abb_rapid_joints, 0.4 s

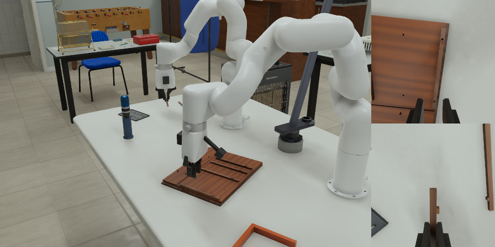R joints -6 -3 -55 144 -3 38 53, 250 -665 91, 1 2 -100, -93 36 0, 7. L joints 33 17 -5 118 6 43 144, 514 85 101, 0 -6 -100, 86 52 -3, 24. Camera 1018 978 688, -44 -81 -39, -88 48 -3
T_ROB_R: MoveAbsJ [-5.9,-3.5,-55.2,144.4,-3.0,38.4,52.6], vmax, fine, tool0;
T_ROB_R: g_MoveTo 6.5;
T_ROB_L: MoveAbsJ [32.7,16.9,-5.5,118.2,6.3,43.2,144.1], vmax, fine, tool0;
T_ROB_L: g_MoveTo 24.0;

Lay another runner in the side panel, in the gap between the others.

T_ROB_R: MoveAbsJ [-7.3,-16.3,-46.2,141.6,-8.6,55.7,74.0], vmax, fine, tool0;
T_ROB_R: g_MoveTo 0.0;
T_ROB_L: MoveAbsJ [28.1,9.8,-3.6,122.0,29.5,43.3,150.4], vmax, fine, tool0;
